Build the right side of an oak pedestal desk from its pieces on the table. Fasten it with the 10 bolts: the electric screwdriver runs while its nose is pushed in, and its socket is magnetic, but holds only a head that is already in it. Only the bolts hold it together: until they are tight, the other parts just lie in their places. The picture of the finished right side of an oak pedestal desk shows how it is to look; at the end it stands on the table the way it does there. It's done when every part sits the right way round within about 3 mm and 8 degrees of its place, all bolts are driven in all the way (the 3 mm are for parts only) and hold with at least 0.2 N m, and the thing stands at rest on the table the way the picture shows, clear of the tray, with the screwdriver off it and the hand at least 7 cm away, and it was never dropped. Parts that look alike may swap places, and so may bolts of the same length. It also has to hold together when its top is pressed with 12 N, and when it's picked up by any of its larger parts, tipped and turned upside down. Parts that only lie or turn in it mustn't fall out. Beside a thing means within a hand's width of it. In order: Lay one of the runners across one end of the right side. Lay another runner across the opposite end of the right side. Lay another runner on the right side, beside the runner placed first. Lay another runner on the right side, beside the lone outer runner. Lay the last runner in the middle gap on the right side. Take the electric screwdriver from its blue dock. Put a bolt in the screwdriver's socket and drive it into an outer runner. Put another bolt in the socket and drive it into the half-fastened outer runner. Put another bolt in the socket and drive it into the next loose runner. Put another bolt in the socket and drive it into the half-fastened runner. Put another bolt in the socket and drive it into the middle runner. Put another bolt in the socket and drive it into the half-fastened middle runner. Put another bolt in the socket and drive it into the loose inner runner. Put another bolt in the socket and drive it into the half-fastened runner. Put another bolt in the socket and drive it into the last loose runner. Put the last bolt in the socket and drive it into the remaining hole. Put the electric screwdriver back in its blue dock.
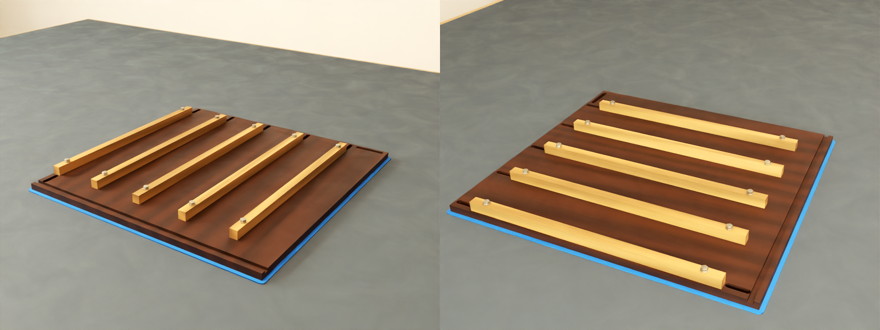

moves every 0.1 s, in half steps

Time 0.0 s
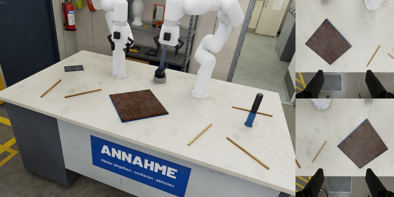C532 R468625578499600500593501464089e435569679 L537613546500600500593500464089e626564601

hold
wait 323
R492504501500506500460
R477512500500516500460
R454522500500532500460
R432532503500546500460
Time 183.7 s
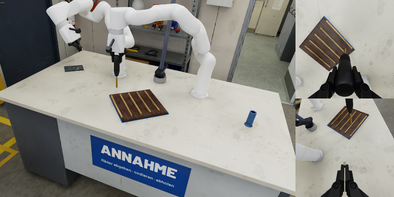C532 R400634602558580485452519414002e419590702 L464633562500600498407501536035e567579590

R572548440482496478500
R574556444482496481500e469538507
R572564450482496484500
R569572455484498485500
R569576457485498486500
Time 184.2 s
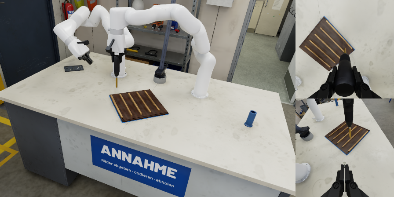C532 R421651586573565477459513410002e411599702 L464633562500600498407501536035e567579590

R569576460485498486500
R569576460485498486500
R568576462487498487500
R569578460486500489500
R566576461486500489500
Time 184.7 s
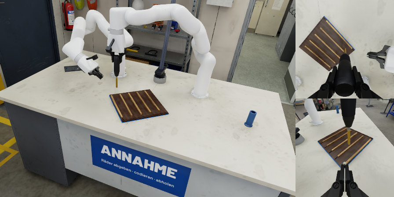C532 R439670576580552472463507407002e401608696 L464633562500600498407501536035e567579590

R566578458484500488500
R565574459486500489500
R560562463489500491500
R556548470494500495500
R551536477497500498500
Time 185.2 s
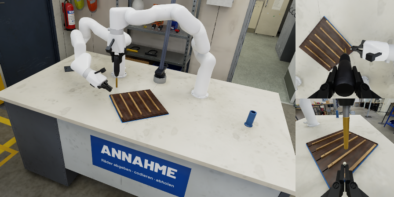C532 R454686566585542468465501406002e390620683 L465633562500600498407501536035e567579590

R546528483
R535520487
R525512491
R511506496
hold
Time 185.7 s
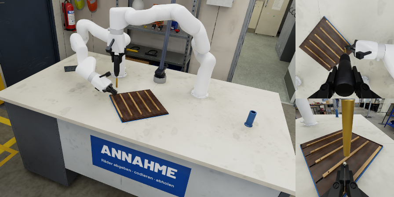C532 R461690564585542468465501406002e387623676 L464633562500600498407501536035e567579590

hold
hold
R500500500
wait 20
L500502500
L502512501
L502522504
L502524504
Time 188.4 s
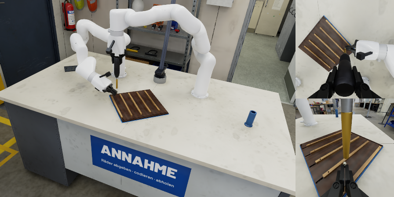C532 R461690564585542468465501406002e387623676 L465635562501600498407501536035e567579591

L502522504
L502516501
R500498500 L502508501
hold
hold
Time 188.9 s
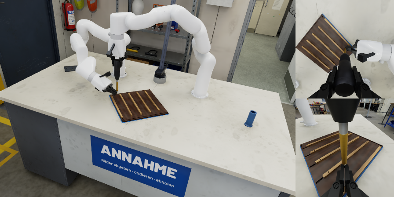C532 R461690563585542468465501406002e387623676 L465640563500600498407501536035e568578591

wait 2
L498498499500498500500
L498500499500490500500
L498500499500482500500
L500500500500478500500
L500502500500476500500
